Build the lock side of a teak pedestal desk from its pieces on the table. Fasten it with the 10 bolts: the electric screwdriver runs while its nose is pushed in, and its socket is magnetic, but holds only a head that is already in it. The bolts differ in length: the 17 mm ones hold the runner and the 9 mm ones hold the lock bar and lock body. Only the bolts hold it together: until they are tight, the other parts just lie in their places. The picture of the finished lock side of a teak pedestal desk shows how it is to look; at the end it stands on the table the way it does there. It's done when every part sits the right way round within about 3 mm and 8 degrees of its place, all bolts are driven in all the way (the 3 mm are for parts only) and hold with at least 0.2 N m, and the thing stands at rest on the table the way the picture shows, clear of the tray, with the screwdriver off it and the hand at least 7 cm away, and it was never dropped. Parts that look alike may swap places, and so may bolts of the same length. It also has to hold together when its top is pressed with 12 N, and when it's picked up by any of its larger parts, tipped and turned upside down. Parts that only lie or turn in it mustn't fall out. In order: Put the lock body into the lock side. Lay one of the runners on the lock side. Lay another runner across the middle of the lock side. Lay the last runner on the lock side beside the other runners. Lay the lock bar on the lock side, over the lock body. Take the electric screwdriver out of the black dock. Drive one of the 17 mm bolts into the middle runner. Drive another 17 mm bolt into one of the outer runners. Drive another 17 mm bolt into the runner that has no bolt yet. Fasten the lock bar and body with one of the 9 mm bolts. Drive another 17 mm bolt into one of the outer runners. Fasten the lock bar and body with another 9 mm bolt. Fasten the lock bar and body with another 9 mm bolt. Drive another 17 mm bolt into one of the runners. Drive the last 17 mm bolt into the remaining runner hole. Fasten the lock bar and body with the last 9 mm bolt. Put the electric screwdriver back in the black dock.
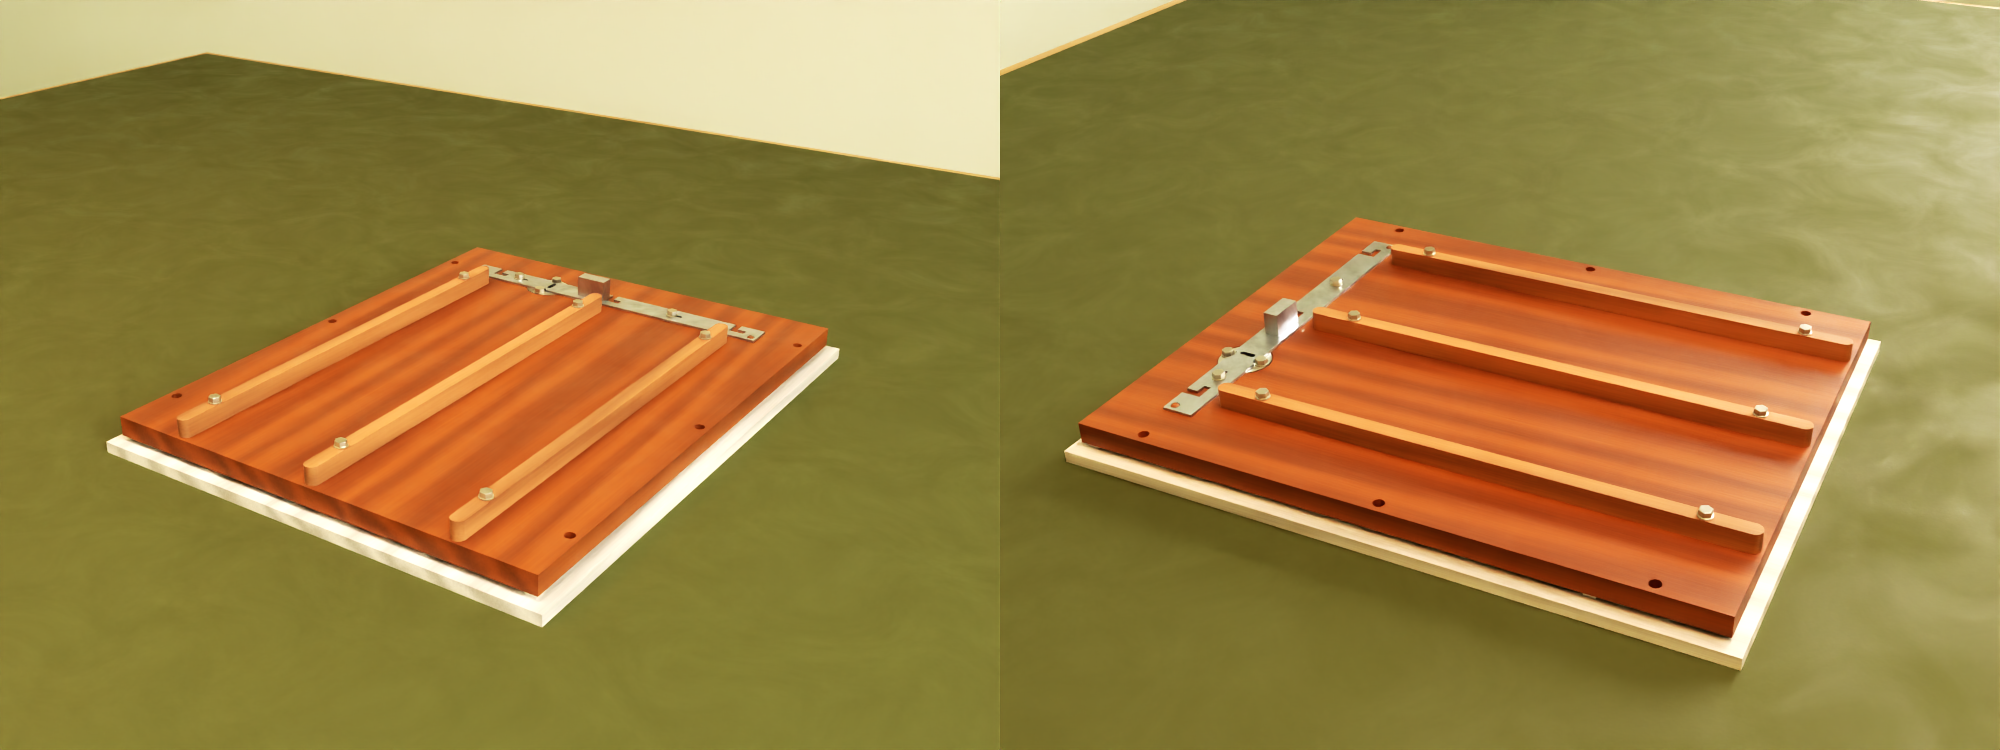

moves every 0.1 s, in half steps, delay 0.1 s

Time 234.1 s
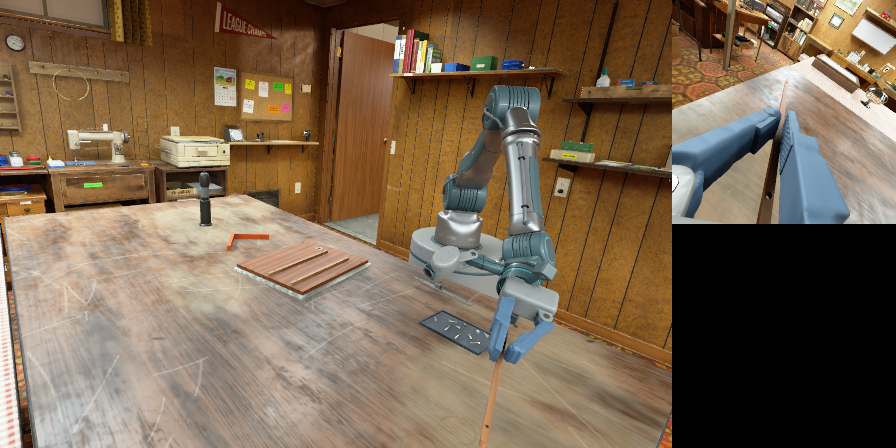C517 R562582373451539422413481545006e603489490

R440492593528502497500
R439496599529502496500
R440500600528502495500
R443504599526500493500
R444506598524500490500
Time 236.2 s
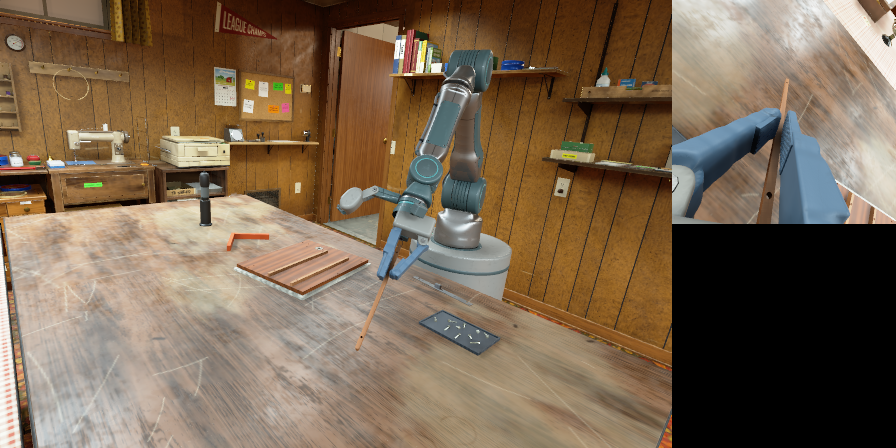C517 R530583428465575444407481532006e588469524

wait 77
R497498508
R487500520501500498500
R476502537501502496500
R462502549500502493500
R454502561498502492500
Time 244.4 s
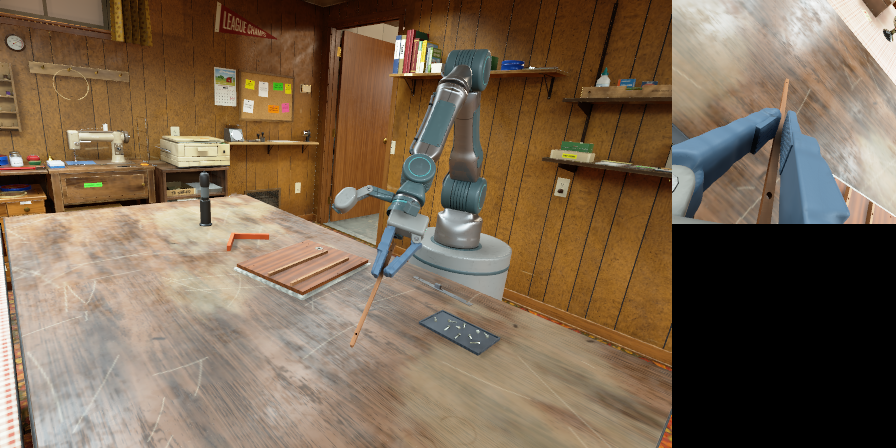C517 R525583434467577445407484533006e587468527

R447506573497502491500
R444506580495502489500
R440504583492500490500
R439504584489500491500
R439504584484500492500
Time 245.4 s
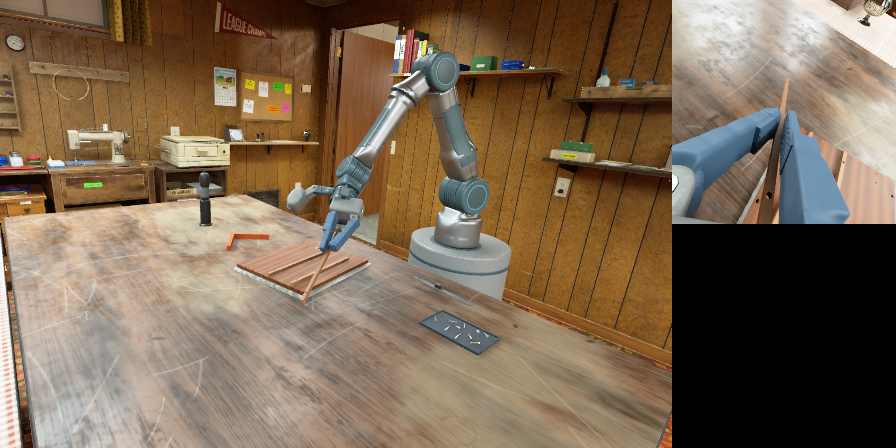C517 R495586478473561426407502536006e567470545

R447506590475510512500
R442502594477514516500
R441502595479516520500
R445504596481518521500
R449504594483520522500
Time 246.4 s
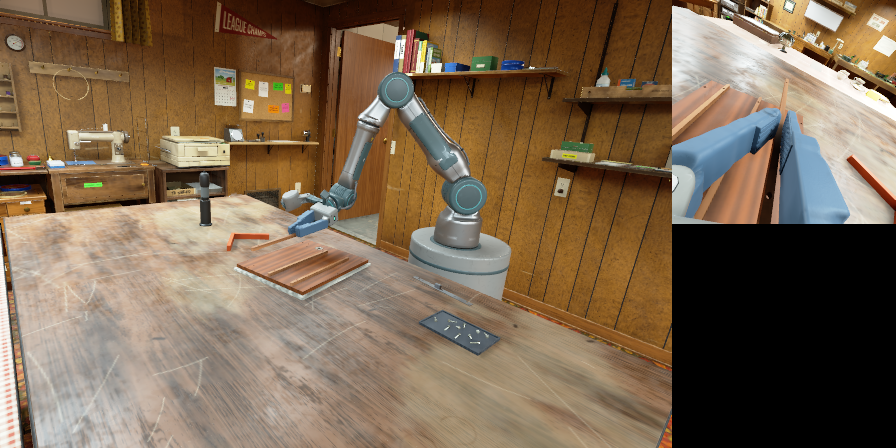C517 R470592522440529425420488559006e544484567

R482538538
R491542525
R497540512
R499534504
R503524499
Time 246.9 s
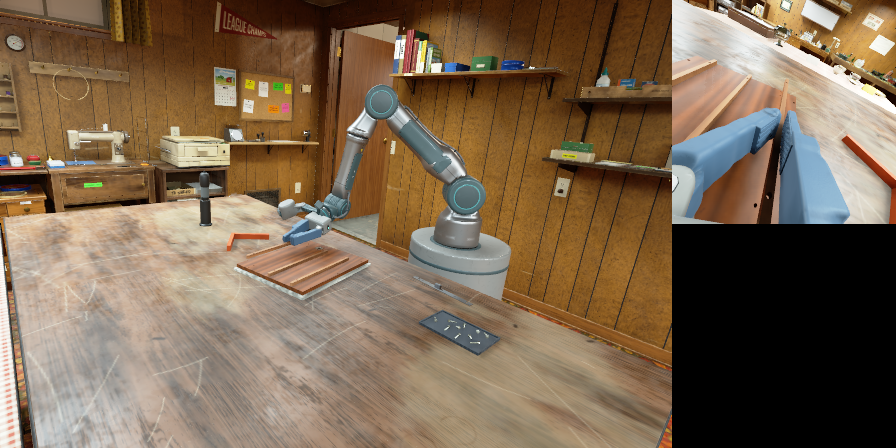C517 R467602527440529425420488559006e536493572

R504514501
hold
hold
hold
R503498499
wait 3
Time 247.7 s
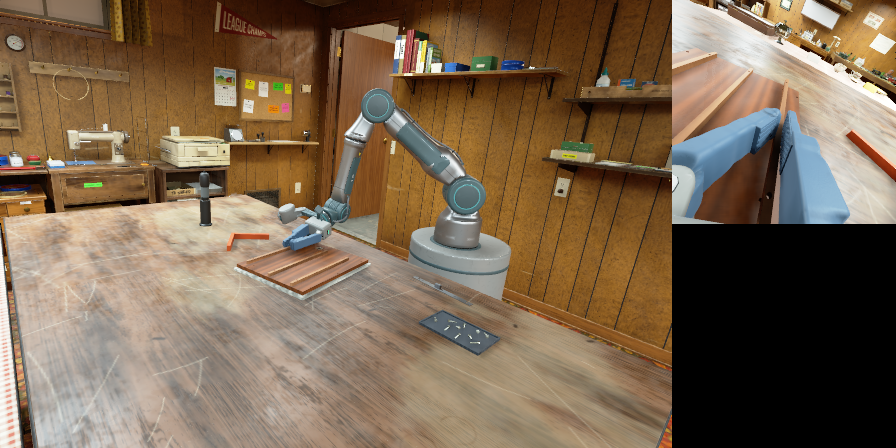C517 R467604527440529425421488560006e534495572

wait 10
R503498499
R504502498
R504506498
R504508498
R504504501
R504502501
hold
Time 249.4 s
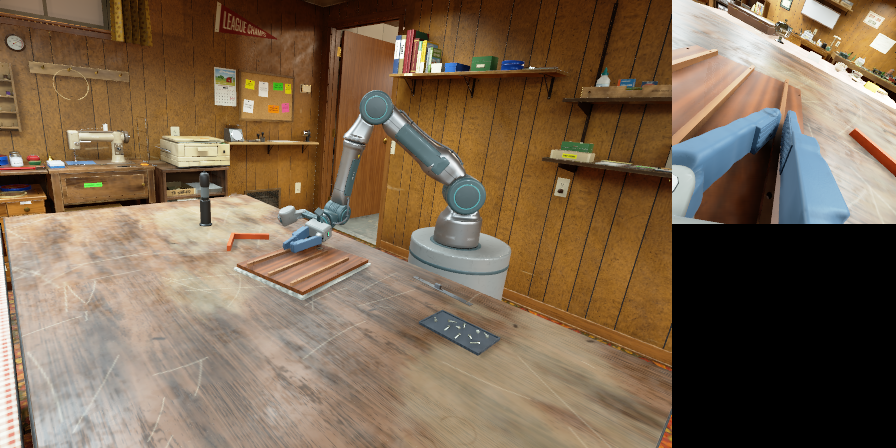C517 R468606527440529425421488560006e533496572

R503502499
hold
R503496499
hold
hold
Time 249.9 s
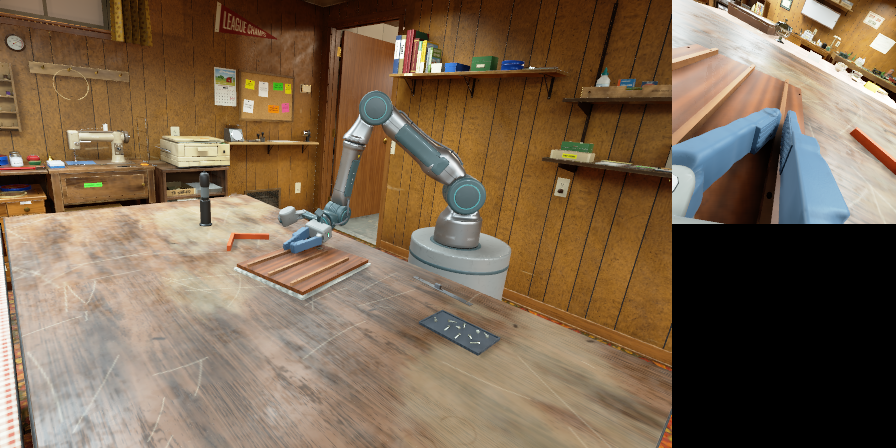C517 R468606527440529425421488560006e533496572

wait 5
R503498499
hold
R504498498
R506496499
R504498501
R503498502
R501500503
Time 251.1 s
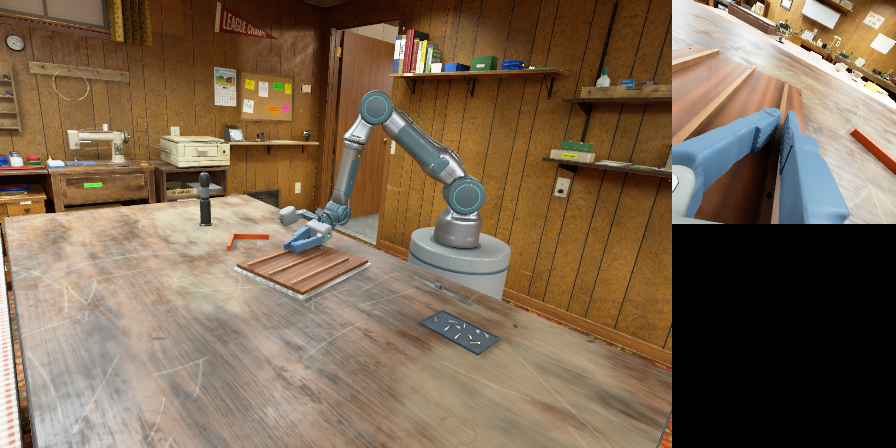C517 R468606527440529425420488559006e533496572

hold
R499500502
hold
R500500500
hold
R503498499
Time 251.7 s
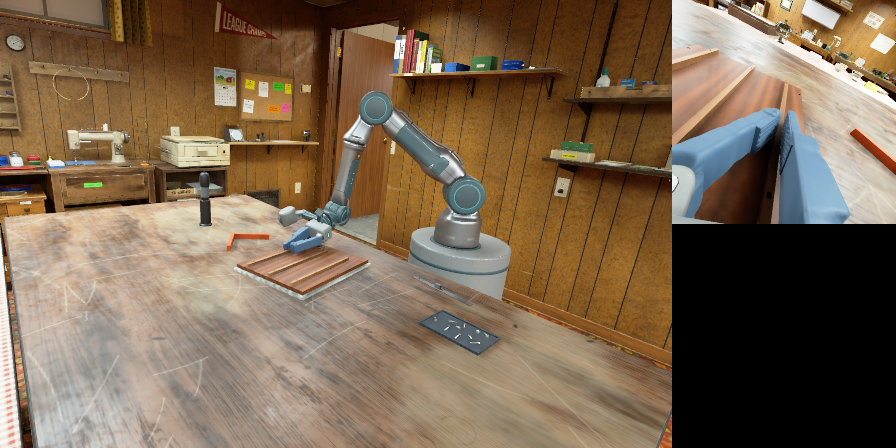C517 R468606527440529425421488560006e533496572

hold
hold
R504498501
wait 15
R504498501500500500504
R504496501
hold
hold
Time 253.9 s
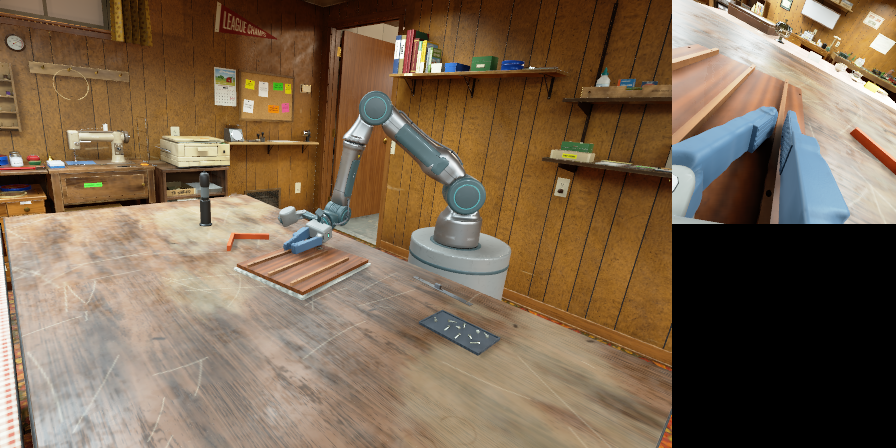C517 R468606527440529425421488560010e533496572

R501496498500500500504
R500496500
hold
R501496503
R501492503500500500504
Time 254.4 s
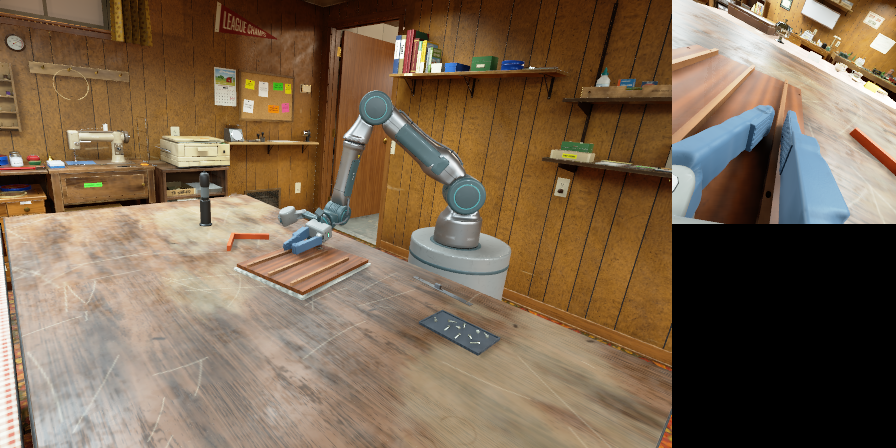C517 R468606527440529425421488560014e533496572

R501484503
R502478504500500500508
R506474509
R511472517500500500511
R518476527
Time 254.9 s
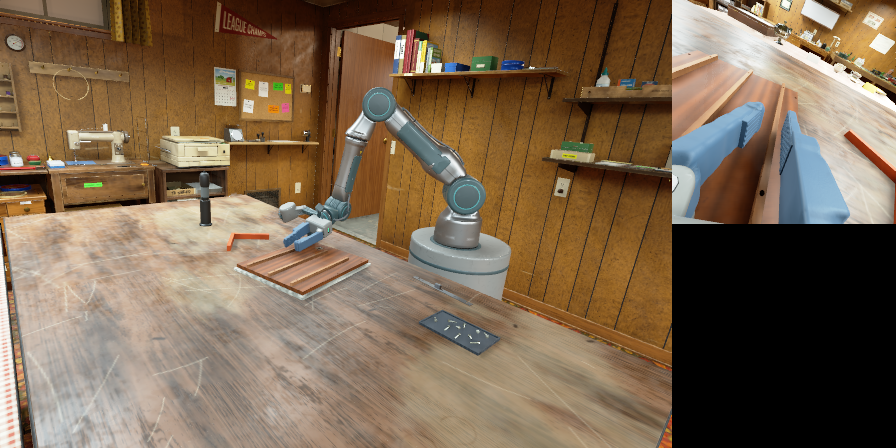C517 R469601529440529425420489560037e537492573

R523480534500500500506
R523488537
R519492532
R513496523
R508496513
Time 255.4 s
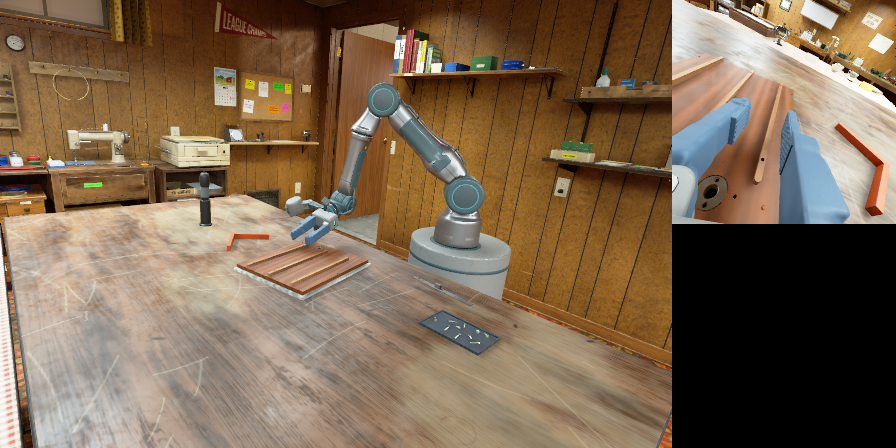C517 R473599537440529426421489560042e540490579

hold
hold
R503498499
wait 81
R503488499
R506470499501498503500
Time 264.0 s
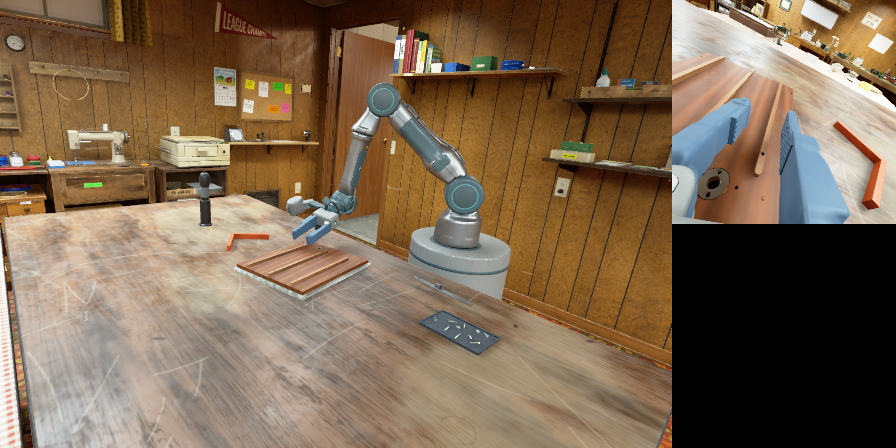C517 R473598537440529425420489560042e541489580

R517456489503494502500
R537450477504490501500
R561458459506484499500
R582472446508478496500
R592488439510474492503
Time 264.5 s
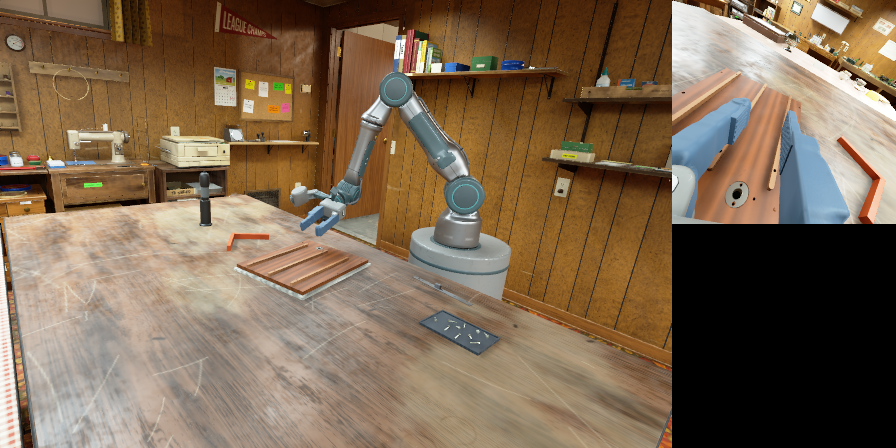C517 R487589528450534420413487548042e551479575

R596498436512470489503
R596504436514466490494
R594504438516462491500
R599502439516460494494
R602498438518458495500
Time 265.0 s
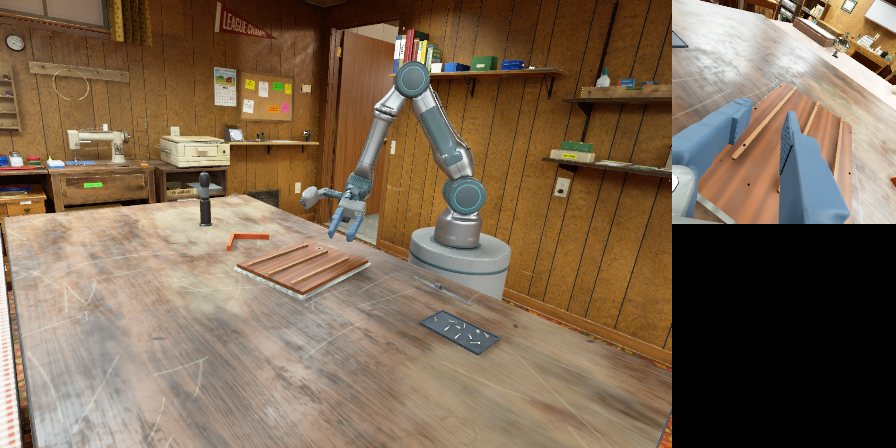C517 R508590514476546415403489522039e560472567

R604494438520456499500
R604494442522454503500
R600496444523452506500
R594498445522450507500
R589500446521450509497
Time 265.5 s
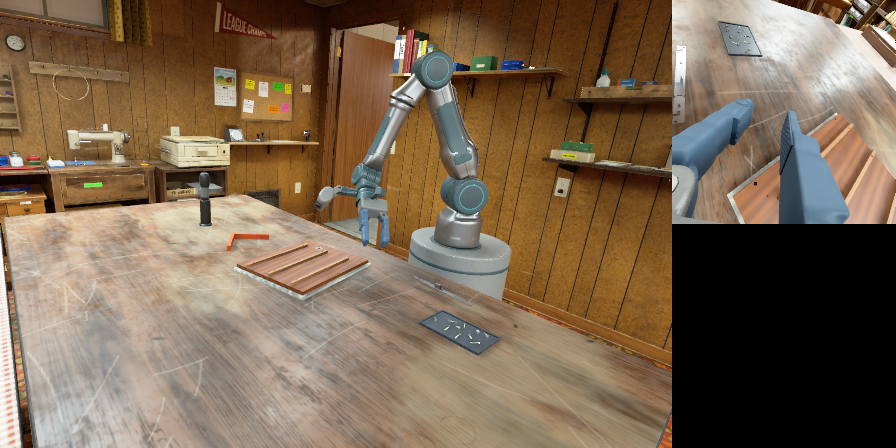C517 R535589497510563423404486475039e573466557

R587500450519450511500
R583500455519452515496
R579502457518452517500
R577502457515452517500
R574502458515452517500
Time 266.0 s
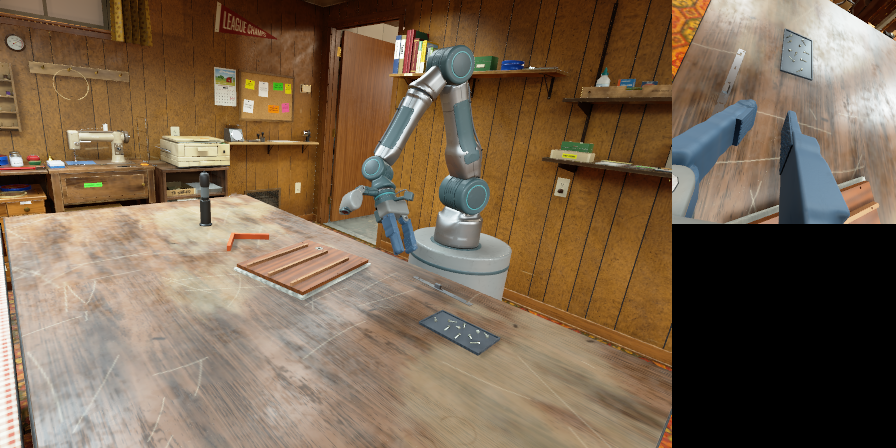C517 R554590487528576442423482439035e584463549

R574500458514452519500
R573498452510452521503
R568500452507452522497
R567500454507452522500
R568498456506452521492
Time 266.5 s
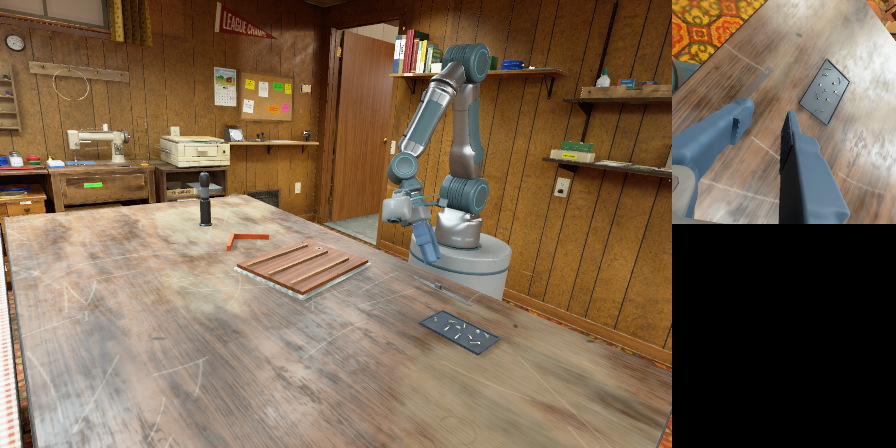C517 R571591475533587464460479411037e592462542

R571496456504452522500
R573498455502452523500
R573500452499452523500
R575502449497454522500
R582502446494454523500
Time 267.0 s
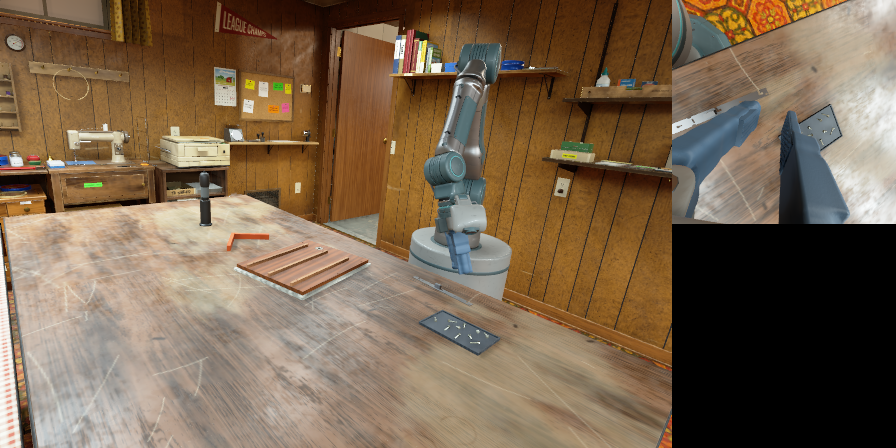C517 R589592462525594479505477403031e600462536

R586500444493454522500
R586496444492456519500
R580498445493460517500
R574504451493466514500
R564514459495472511500
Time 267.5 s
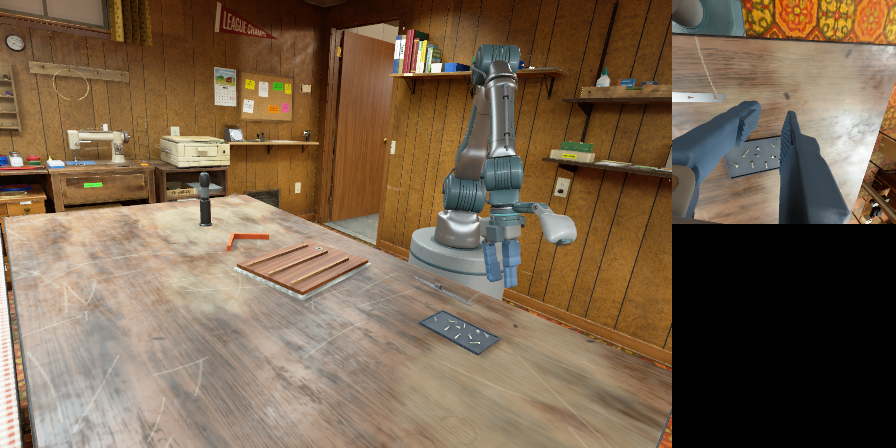C517 R610592447515597482544478413031e608464528

R555520465497478508500
R541528475499484504500
R526536486501488503500
R512534493499494502500
R503528499
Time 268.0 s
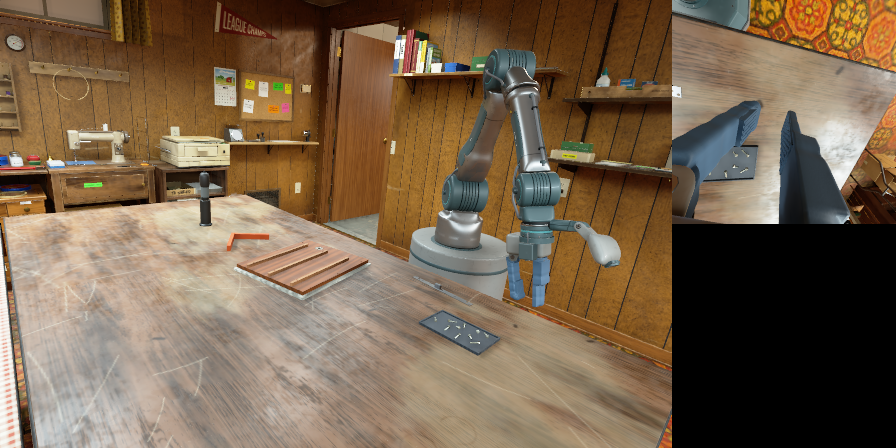C517 R620600441512598484557480420031e612469518

R501518503
hold
hold
hold
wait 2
B500497500
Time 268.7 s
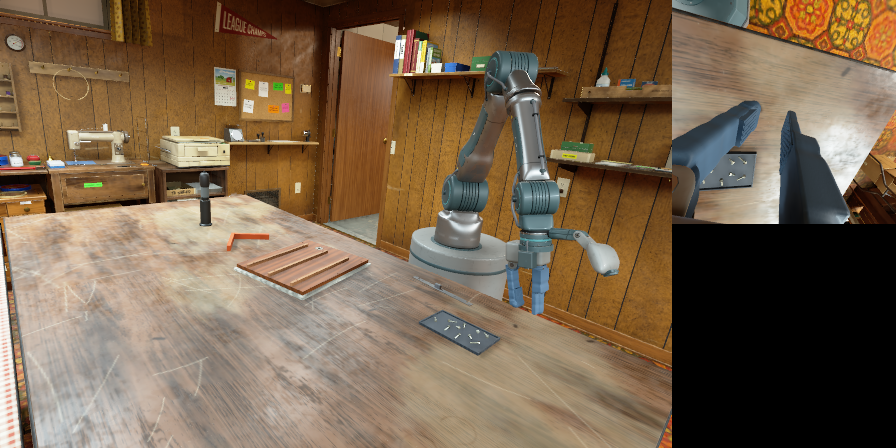C517 R620603441512598484557480420031e612469516

B500489500
B500476499
B500462498
B499450498
B499441498
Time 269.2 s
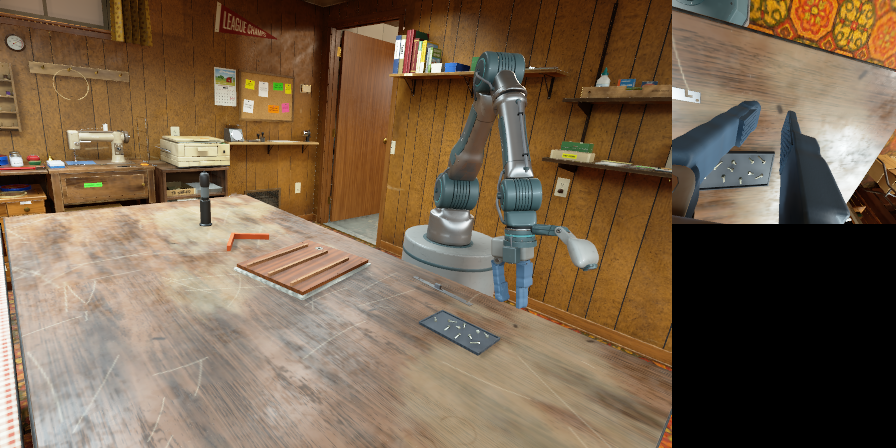C517 R610603452512598484557480420031e602469527

B499436498
B499434497
B499435497
B500439498
B500447498
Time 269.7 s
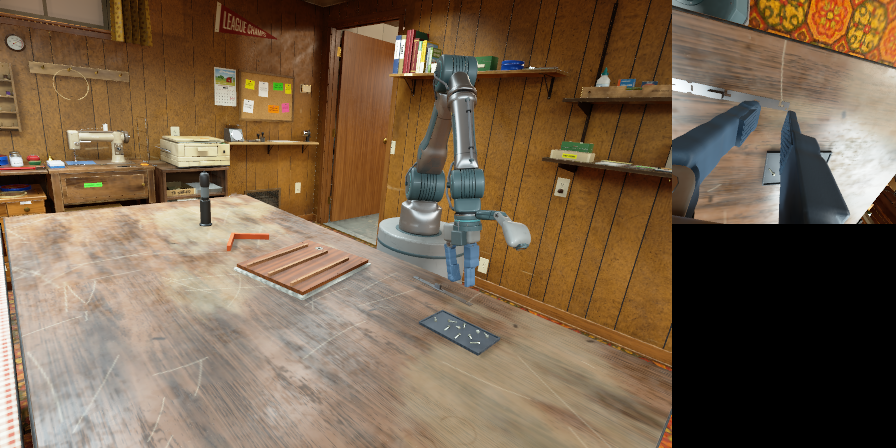C517 R588603476512598483556479420031e581469552

B499458498
B499470499
B500484500
hold
hold
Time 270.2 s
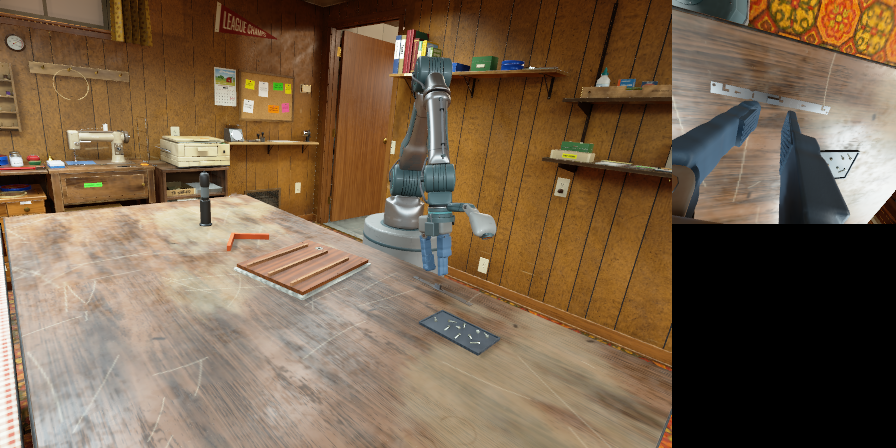C517 R578603487512598483556479420031e572469562

hold
hold
hold
hold
hold
hold
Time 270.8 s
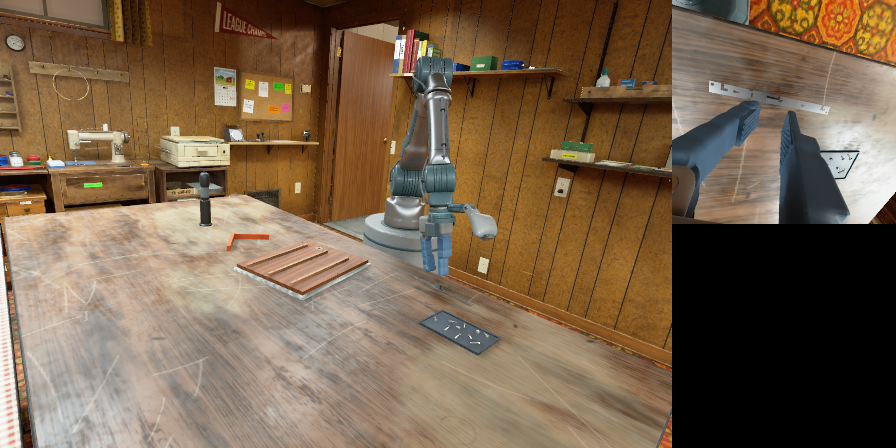C517 R579603486512598483556480420031e572469562

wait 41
R506502506500500500497
R513510513500498500500
R518520517500496500494
R516526516
R511528509500498500500
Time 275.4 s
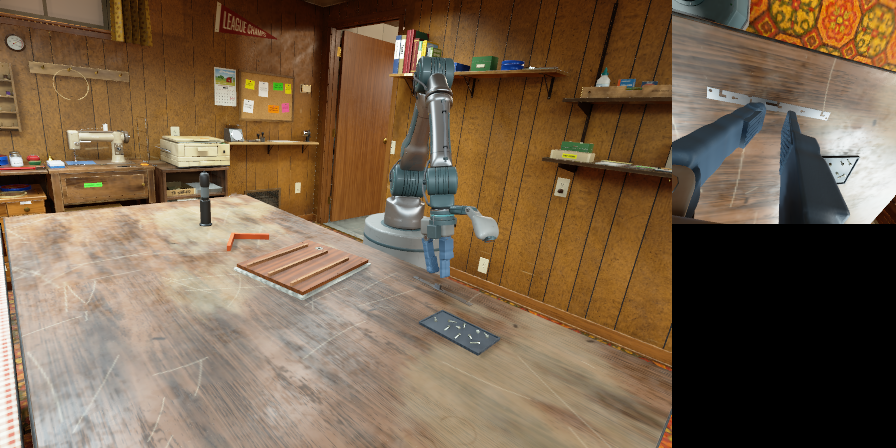C517 R581606488512598484557480421025e574470560

R506524506
R501516503
R499510504
R499506502
R499504502
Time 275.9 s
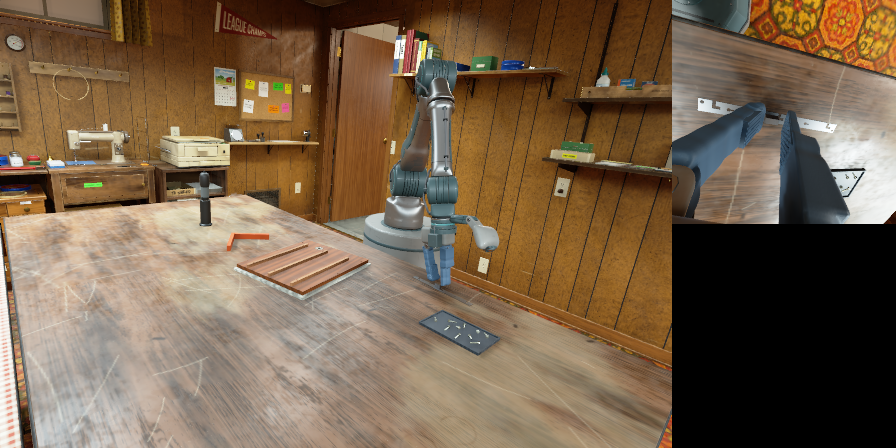C517 R582612489512598484558480421025e574472557

R499504502
R501502503
R501502503
hold
R501498503
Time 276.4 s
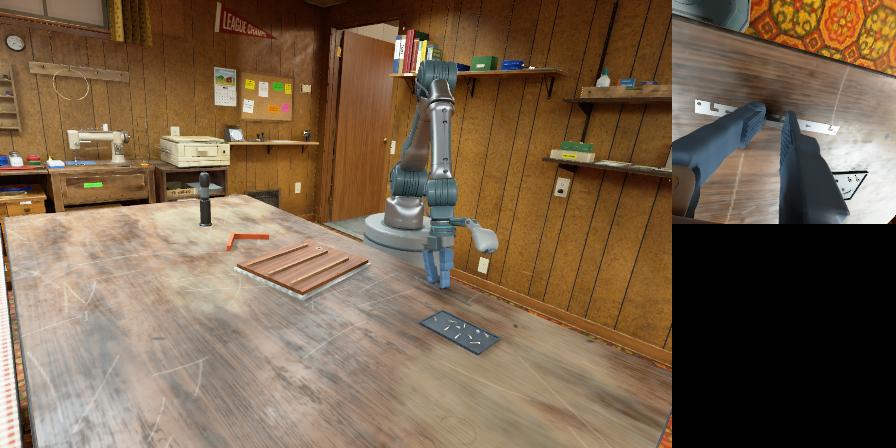C517 R582613489512598484558480421025e574473556

hold
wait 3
R499500502
R499502502
R499502502
R501502503
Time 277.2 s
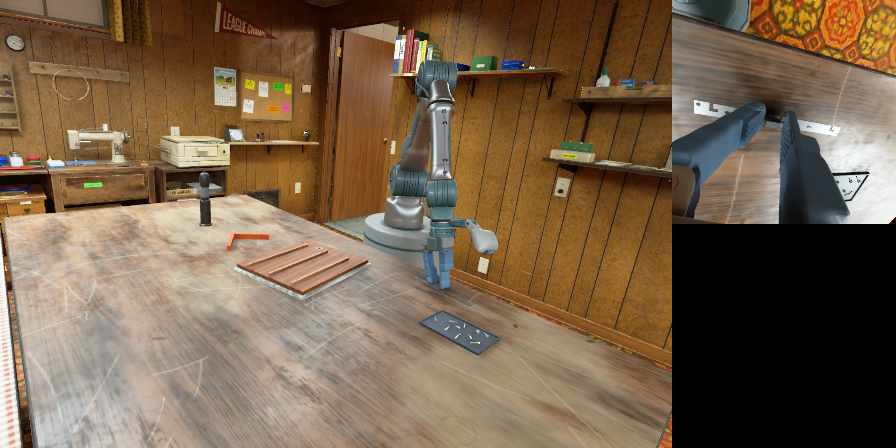C517 R582613489512598484558480421025e574473555

R499502504
R499502504
R501502503
R501502503
R501502503
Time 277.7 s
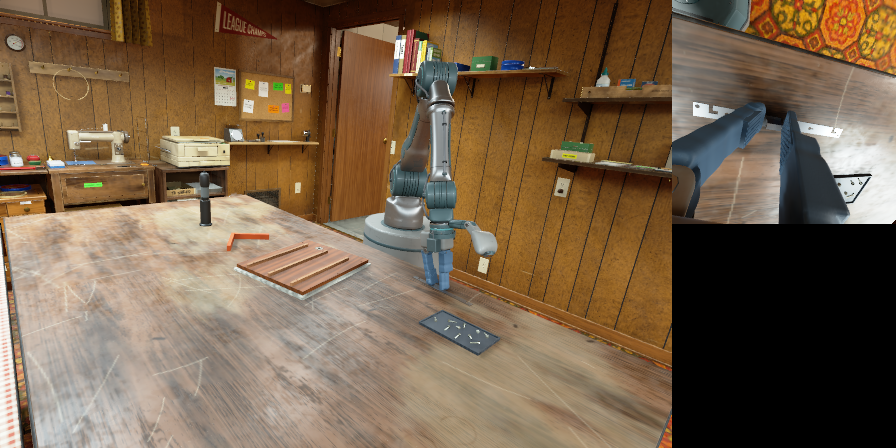C517 R582614489512598484558480421025e574473555

R501498503
hold
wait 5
R501498503498500499496
hold
hold
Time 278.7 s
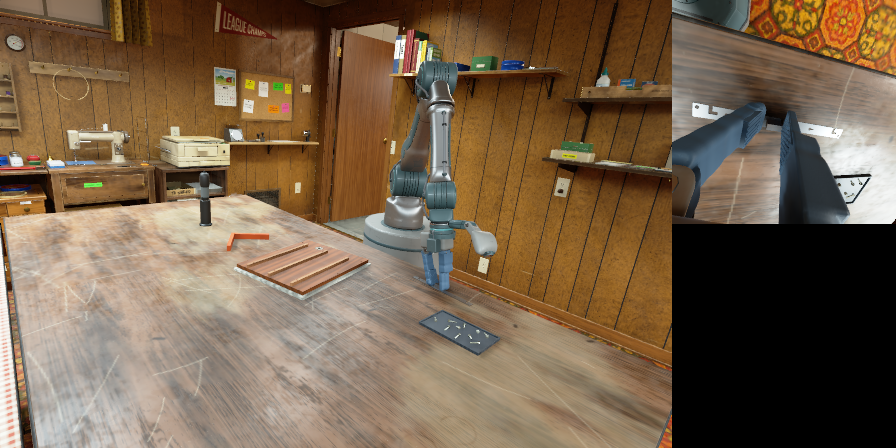C517 R582614489513598483558479421024e574473555

R501500503500500500506
R501498503500500500514
R501496503500500500496
hold
R499500504
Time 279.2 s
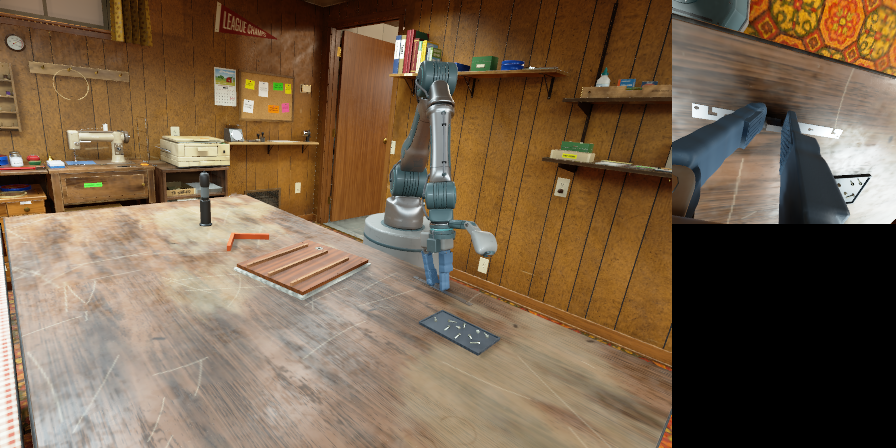C517 R582614489512598484558479421033e574473555

hold
hold
R499498502500500500497
hold
hold
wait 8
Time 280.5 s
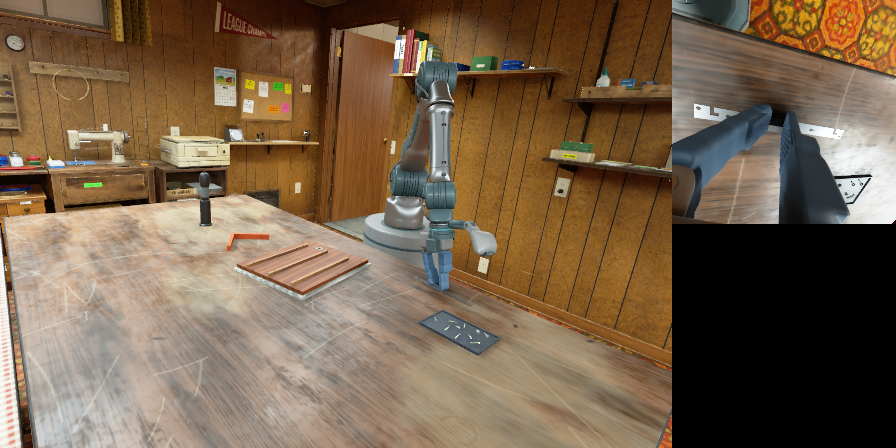C517 R582615490513598484558479421017e574473555

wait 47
R501494503
R501488503
R501482503
R501480503
R500480500
R500482500
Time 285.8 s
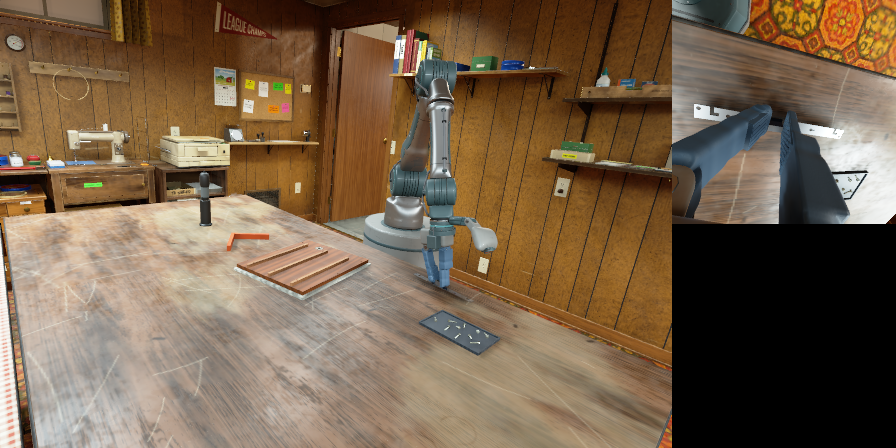C517 R582611489512598484558479421017e574472557

hold
hold
hold
hold
R501496503
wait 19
R499488502
R497472501497500501500
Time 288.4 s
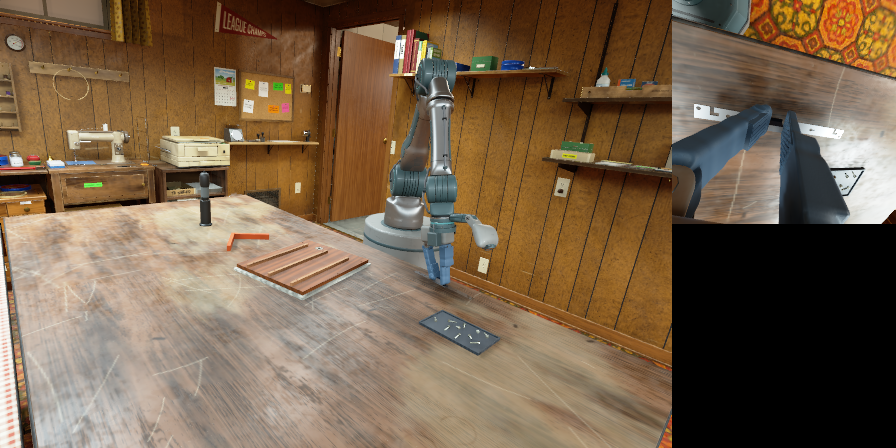C517 R582610489512598484558480421017e574471558

R488458507496498502500
R475450519494494501500
R454454532496492502500
R434466545498492503500
R418480554502492504500
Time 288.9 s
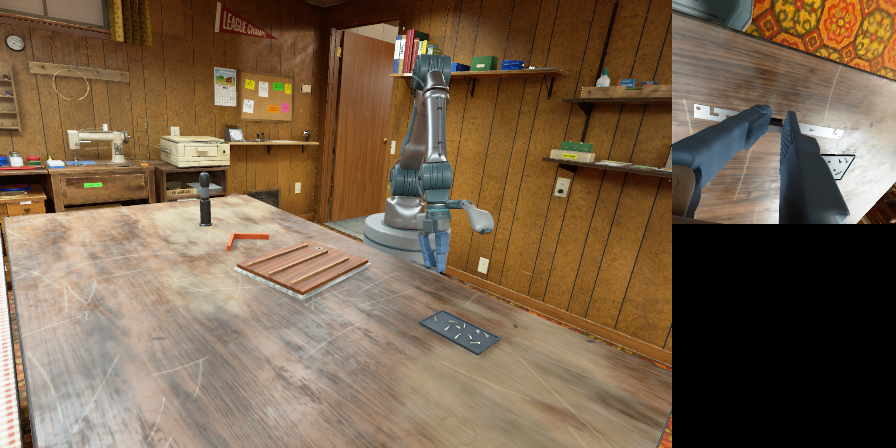C517 R575600494512597481561478424017e570466570

R413488555502490504500
R412490556504488505500
R412494559505488503500
R409496560505488503500
R405500559505488503500
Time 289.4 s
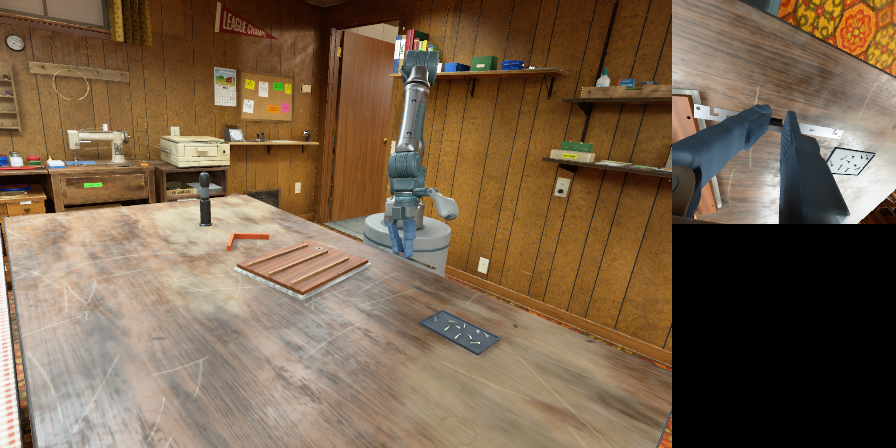C517 R553598508512598484569480430017e563463579

R405500559503486502500
R409500560503488502500
R411500561502490501500
R409498560502490501500
R411500558500492500500
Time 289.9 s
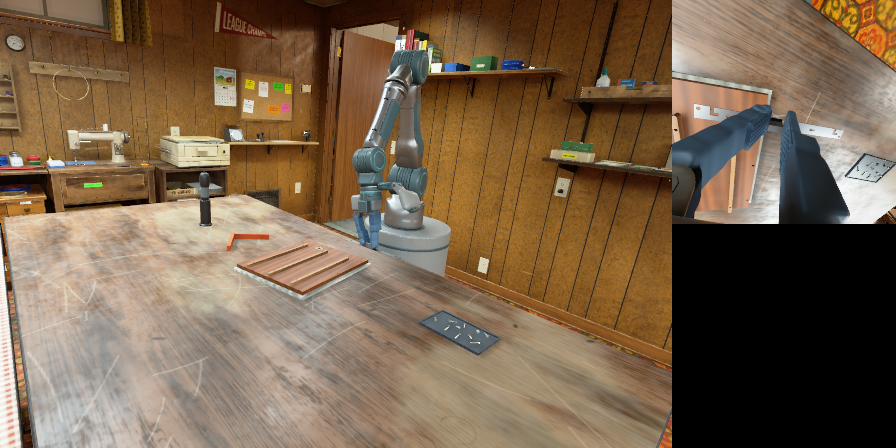C517 R530598522513598486576481438017e555463584

R414500553500494500500
R422502549
R430504547502498501500
R441510542502498501500
R451512534
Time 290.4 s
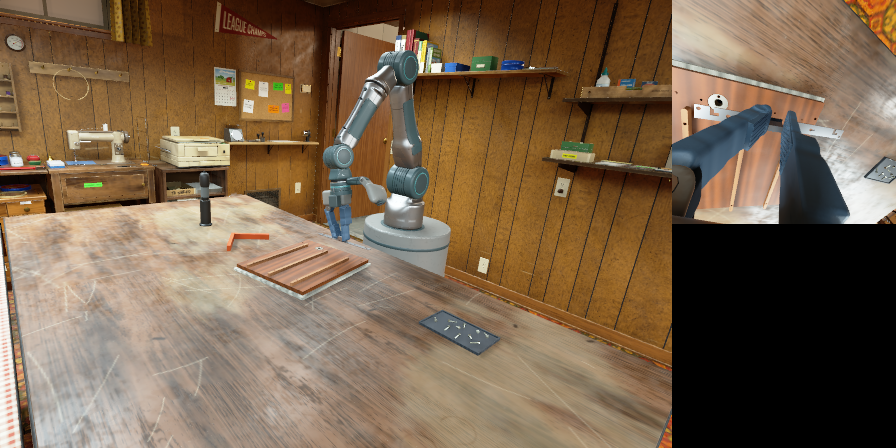C517 R510599535515598486578480441017e547464586

R463518523501500498500
R477524516502500497500
R488526511504498498500
R497520505
R502512501
